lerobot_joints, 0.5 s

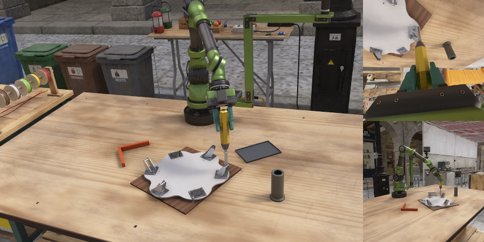R joints -16 8 19 117 -26 23 19, 404 241 193, 54 26 -80, -43 90 1, 34. Camera 1436 589 783, -80 -39 -45, -39 92 -10
{"j1.pos": -15.6, "j2.pos": 8.0, "j3.pos": 18.7, "j4.pos": 116.6, "j5.pos": -26.5, "j6.pos": 23.3, "j7.pos": 18.5, "grip.pos": 36}

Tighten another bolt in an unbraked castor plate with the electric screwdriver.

{"j1.pos": -15.1, "j2.pos": 8.4, "j3.pos": 19.1, "j4.pos": 114.6, "j5.pos": -25.7, "j6.pos": 25.1, "j7.pos": 16.5, "grip.pos": 0}
